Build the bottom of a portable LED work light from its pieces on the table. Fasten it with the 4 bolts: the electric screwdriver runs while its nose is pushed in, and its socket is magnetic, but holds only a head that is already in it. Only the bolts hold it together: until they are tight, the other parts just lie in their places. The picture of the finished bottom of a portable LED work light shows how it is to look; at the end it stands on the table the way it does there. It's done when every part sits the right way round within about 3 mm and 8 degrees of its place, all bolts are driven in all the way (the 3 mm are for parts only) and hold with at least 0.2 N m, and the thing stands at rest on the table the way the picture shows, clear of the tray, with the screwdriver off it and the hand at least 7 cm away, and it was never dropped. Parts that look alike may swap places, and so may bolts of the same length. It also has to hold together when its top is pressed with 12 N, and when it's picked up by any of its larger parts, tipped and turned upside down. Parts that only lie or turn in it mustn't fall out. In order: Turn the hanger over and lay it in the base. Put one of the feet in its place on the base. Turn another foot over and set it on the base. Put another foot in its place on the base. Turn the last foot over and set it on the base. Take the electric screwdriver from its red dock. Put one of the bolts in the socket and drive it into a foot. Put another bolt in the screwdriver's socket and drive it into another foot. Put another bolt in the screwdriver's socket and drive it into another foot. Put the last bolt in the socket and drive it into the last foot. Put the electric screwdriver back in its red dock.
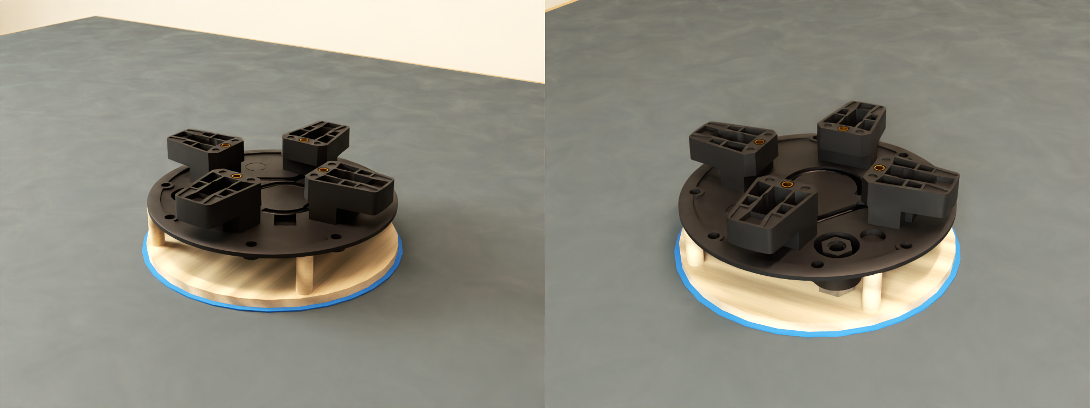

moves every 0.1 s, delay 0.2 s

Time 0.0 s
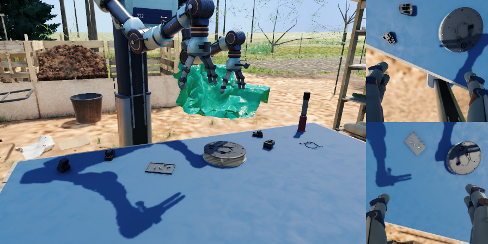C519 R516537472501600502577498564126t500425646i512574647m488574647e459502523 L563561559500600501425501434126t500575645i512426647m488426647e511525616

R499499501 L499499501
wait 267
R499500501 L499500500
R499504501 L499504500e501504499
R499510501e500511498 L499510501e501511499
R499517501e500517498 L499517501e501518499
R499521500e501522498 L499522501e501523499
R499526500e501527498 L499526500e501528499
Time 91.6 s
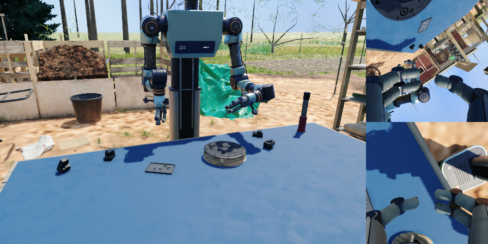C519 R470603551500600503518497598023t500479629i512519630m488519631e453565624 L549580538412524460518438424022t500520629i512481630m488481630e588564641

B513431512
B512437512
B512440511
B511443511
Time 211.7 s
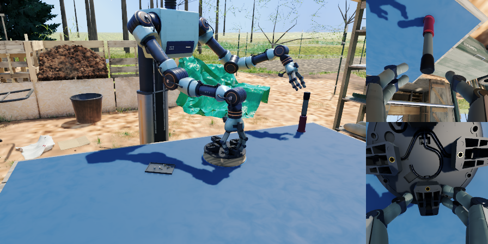C519 R557616503504600501591496542050t500467645i512533647m488533646e491546551 L669568609542580457572499569063t500541645i512460647m488461646e582541679

R498482501 L501500501500504500500
R498476501 L502501501499507500500
R498473501 L503501502499508499500
R499471500 L503501502500507499500
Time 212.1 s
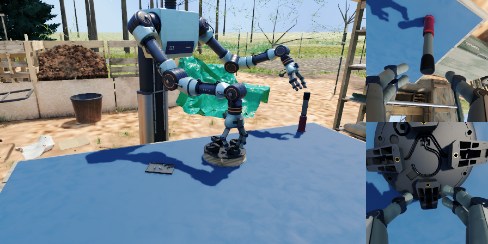C519 R557610504504600501591496542050t500467645i512533647m488533646e490546552 L669568609540580455575500566063t500541645i512460647m488461646e582541679

R499474500 L502500501500506500500
R499479500 L501500500500505500500
R498487501 L500500501500503500500
hold
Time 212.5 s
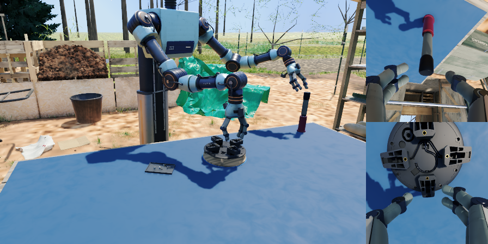C519 R557599504504600501591496542050t500467645i512533647m488533646e491546552 L671569610535580451582500558063t500541645i512460647m488461647e584539679

R498498500
R499499500
hold
hold
hold
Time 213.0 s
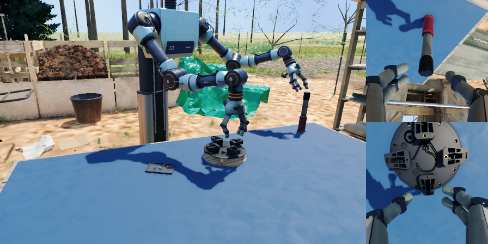C519 R557597504504600501591496542050t500467645i512533647m488533646e491546552 L671570610534580450583500557063t500541645i512460647m488461646e584538679

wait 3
L499501498
L502507494
L504512490
L506515489
L506515489
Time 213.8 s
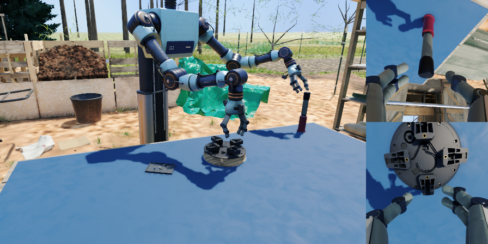C519 R557597504504600501591496542050t500467645i512533647m488533646e491546552 L672572608534580450583500556063t500541645i512460647m488461646e584538677

L505513490
L502510493
L500504497500500499500
hold
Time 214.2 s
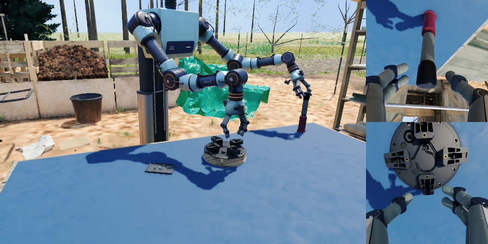C519 R557597504504600501591496542050t500467645i512533647m488533646e491546552 L675579603534580450583500556063t500541645i512460647m488461647e585538670

hold
Lt500493500i500507500m500507500
L499499500t500488500i500512500m500512500
Lt500488500i500512500m500512500
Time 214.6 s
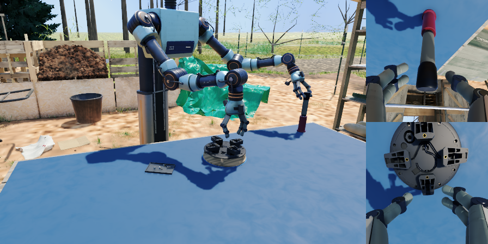C519 R557597504504600501591496542050t500467645i512533647m488533646e491546552 L675580603534580450583500556063t500541645i512460647m488461647e585539669

Lt500488500i500512500m500512500
Lt500488500i500512500m500512500
Lt500498500i500502500m500501500
Lt500491497i500507498m500506498
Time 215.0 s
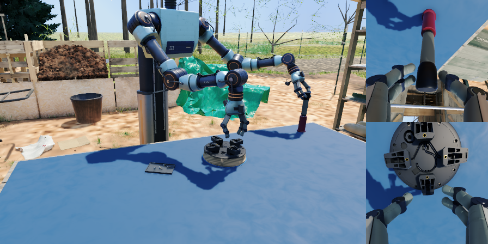C519 R557597504504600501591496542050t500467645i512533647m488533646e491546552 L675580603534580450583500556035t500527646i512474647m488474647e585539669

Lt500482493i500513496m500512496
Lt500475489i500519493m500519493
Lt500478490
Lt500477490i500520493m500518494
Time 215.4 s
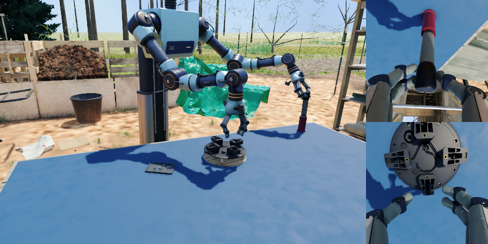C519 R557597504504600501591496542050t500467645i512533647m488533646e491546552 L675580603534580450583500556027t500522645i512477646m488478646e585539669

Lt500478491
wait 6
Lt500481492i500517494m500515495
Lt500492497i500507498m500507498
Lt500501500i500499500m500499500
Lt500502500i500498500m500498500
Lt500502500i500497500m500497500
Lt500503500i500496500m500496500
Lt500506500i500495500m500495500
hold
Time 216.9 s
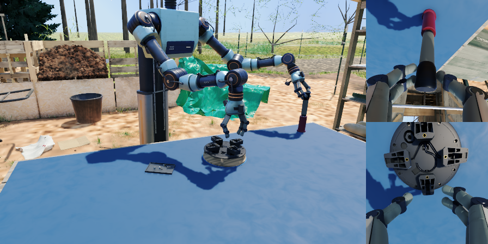C519 R557597504504600501591496542050t500467645i512533647m488533646e491546552 L675580603534580450583500556032t500524645i512475646m488476646e585539669

Li500498500m500497500
hold
hold
hold
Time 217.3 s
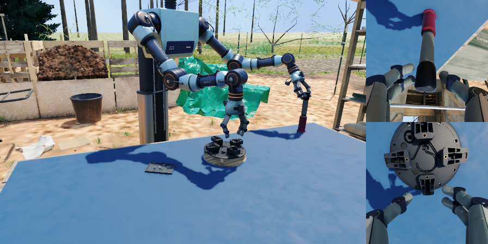C519 R557597504504600501591496542050t500467645i512533647m488533646e491546552 L675580603534580450583500556043t500530645i512470646m488471646e585539669

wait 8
L497498501500500499500
L496497502499500498500t500495500i500506500m500505500
Lt500489500i500512500m500511500
Li500512500m500511500
L498499500t500498500i500502500m500502500
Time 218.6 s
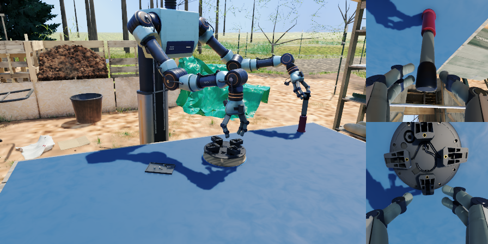C519 R557597504504600501591496542050t500467645i512533647m488533646e491546552 L675579603536579450583499556038t500528645i512473646m488473646e584539670

Lt500491496i500506497m500507497
Lt500481492i500512495m500513495
Lt500477491i500516494m500517494
Lt500479491
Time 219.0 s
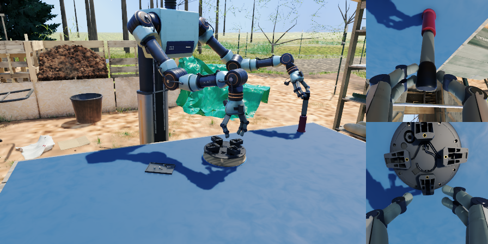C519 R557597504504600501591496542050t500467645i512533647m488533646e491546552 L674579603536579450583499556029t500524645i512478647m488477646e584540671

Lt500478491i500517494m500519494
hold
hold
hold
hold
hold
hold
hold
hold
hold
Lm500519493
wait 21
Lm500520493
hold
hold
Li500517495
hold
hold
hold
hold
hold
hold
hold
hold
Rt500499500
Rt500495502i500504501m500504502
Rt500483504i500516503m500516503
Rt500471503i500530502m500528502
Rt500468500i500533500m500530500
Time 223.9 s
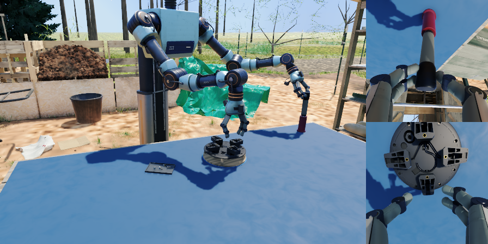C519 R557597504504600501591496542050t500466645i512533647m488533646e491546552 L674579603535579450583499556026t500522644i512479646m488478646e584540671

Rt500475497i500522498m500526497
Rt500486497i500515497m500516497
Rt500492498i500507498
hold
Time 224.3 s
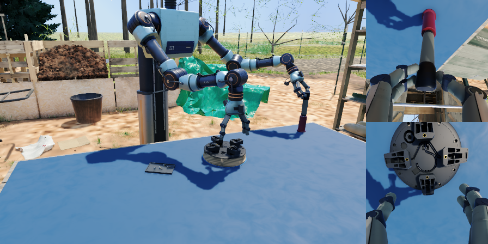C519 R557597504504600501591496542117t500432648i512567649m488566649e491546552 L674579603535579450583499556026t500522644i512479646m488478646e584540671

Rt500498499
hold
hold
hold
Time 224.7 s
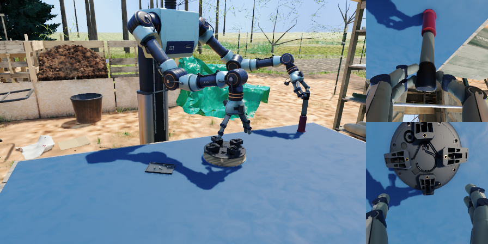C519 R557597504504600501591496542126t500424646i512573647m488573647e491546552 L674579603535579450583499556026t500522644i512479646m488478646e584540671

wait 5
R494500500500502500500 L499494500
R486502498500508500500 L498486500
R475506497501515499500 L498475500500500499500t500479492
R464510495501521499500 L497465501
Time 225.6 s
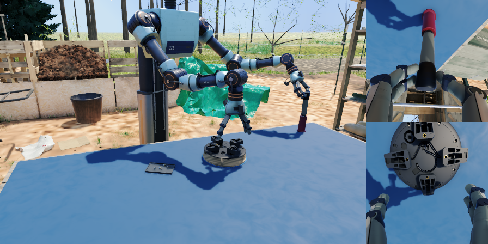C519 R556597504504600501591496541126t500425645i512573647m488573647e491546552 L674579603535579450583499556026t500522644i512479646m488478646e584539671

R455514494501525500500 L497461501
R451517493501528500500 L497459500t500478491i500516494
R452517493501527499500 L494464498500502500500
R451516492500527500500 L489470494500504500500
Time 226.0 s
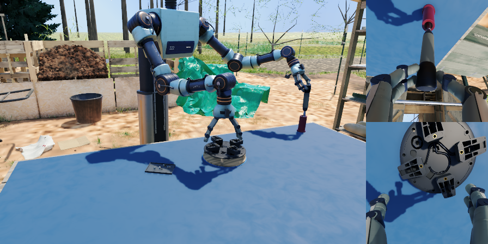C519 R543602501504600501599496512126t500425645i512573647m488573647e479553552 L674567604536579450583498556026t500522645i512480646m488478646e586537672

R450515492500527500500 L479477488500506500500
R449515492500526500500 L465485480500510500500
R448516492500525500500 L455492475500513501500
R449515493500524501500 L454495474500514501500
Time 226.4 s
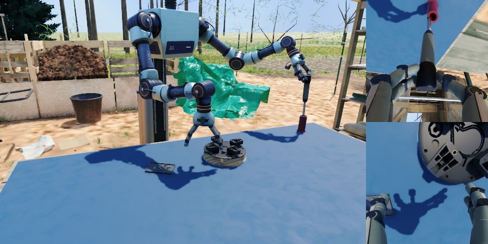C519 R522609497505600499596495472126t500425645i512573647m488573647e459559551 L670555601533579448585498552026t500522645i512480646m488478646e588535672

R449515494500523501500 L454495474500514501500
R454514495500520500500 L455494475500514501500
R461512496500516500500 L456494476500514500500
R471509496500512500500 L456496477500514501500
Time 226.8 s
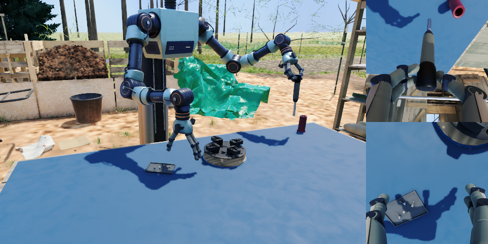C519 R500616492503600497580496439126t500425645i512574647m488573647e438558549 L650553589522579443594499534026t500522645i512480646m488478646e583540668

R482505497500507500500 L457497478500514501500
R491502499500503501500 L456496477500514501500
L457495478500513501500
L459494479500513501500
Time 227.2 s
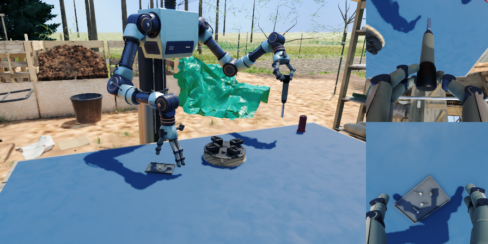C519 R487620490503600497567496426126t500425645i512574647m488573647e426555547 L631551579509580440599500514026t500522645i512480646m488478646e577545659

L466494481500511501500
L476494486500508500500
L486496493500504500500
L494498499
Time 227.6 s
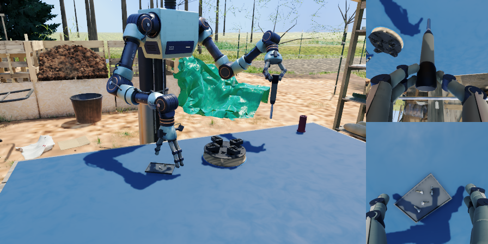C519 R486621490502600497566497425126t500425645i512574647m488573647e426555547 L614550569497580440600501496026t500522645i512480646m488478646e570548648

L498498501499501501500
hold
hold
hold
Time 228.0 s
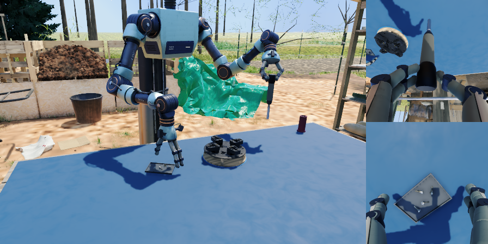C519 R486621490502600497566497425126t500425645i512574647m488573647e426555547 L610549567495580441600501493026t500522645i512480646m488478646e568548645

hold
hold
hold
hold
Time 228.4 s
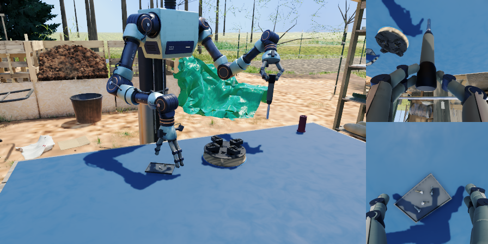C519 R486621490502600497567497425126t500425645i512574647m488573647e426555547 L610549567494580440600502492026t500522645i512480646m488478646e568548645

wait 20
Li500515495
hold
hold
hold
hold
hold
hold
Lm500520492
hold
hold
hold
hold
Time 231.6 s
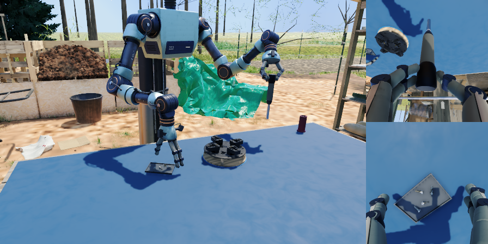C519 R486621490502600497567497425126t500425645i512574647m488573647e426555547 L610549567494580440600502492026t500522645i512480646m488478646e568548645

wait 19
Rt500503500i500498500m500498500
R500497501500496500500t500511500i500490500m500489500 L499499501500500499500
R500495500500490500500t500512500i500489500m500488500
R500493500500484500500t500511500i500490500m500489500 L499498500
R500491500500480500500t500508499i500490499m500489499
R500491500500478500500t500506500i500490500m500489500
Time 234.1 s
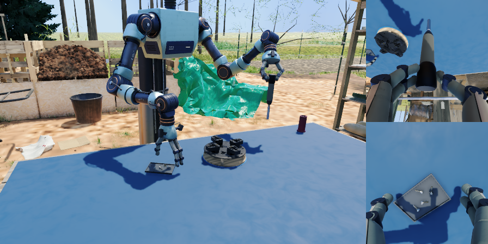C519 R486620490502600497572497430114t500434646i512565647m488564647e426554547 L610550567494580440600501492026t500522645i512480646m488478646e568548645

R500491500500477500500t500505500i500490500m500489500
R500492501500476501500t500506500i500489500m500488498
R500493500500477501500t500507500i500489498m500488495
R501494500500477500500t500508500i500489494m500488490
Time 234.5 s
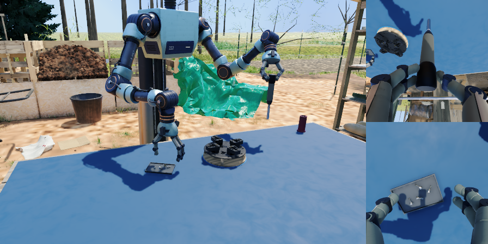C519 R487617490503600498590497457093t500442646i512553647m488552647e425554545 L610550567494580440600501492026t500522645i512480646m488478646e568548645

R501494500500477500500t500509500i500488488m500487486
R500495500500476500500t500509497i500488486m500489489
R500496500500477500500t500509493i500489489m500490493
R500498500500477501500t500509490i500490494m500490498
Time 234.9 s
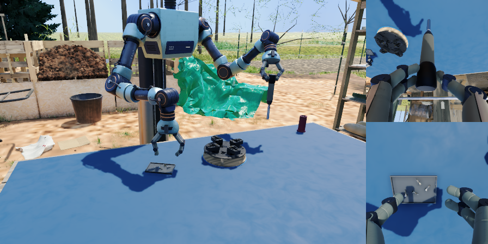C519 R488614491503600499600497491069t500451646i512539641m488535637e425553544 L610550567494580440600501492026t500522645i512480646m488478646e568548645

R501499500500477501500t500512486i500491498m500488499
R501500500500477500500t500511490i500488500m500488500
R500501500500477500500t500508494i500488500m500495500
R500503500500476500500t500506498i500495500m500495500
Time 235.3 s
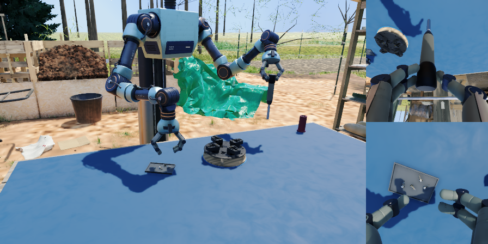C519 R488614491502600500597498525043t500464636i512526631m488523631e426553544 L610550567494580440600501492026t500522645i512480646m488478646e568548645

R501504500500476500500t500505500i500495500m500497500
R501504500500476500500t500505500i500497500m500497500
R500505500500477500500t500507500
R501507501500477501500t500507500
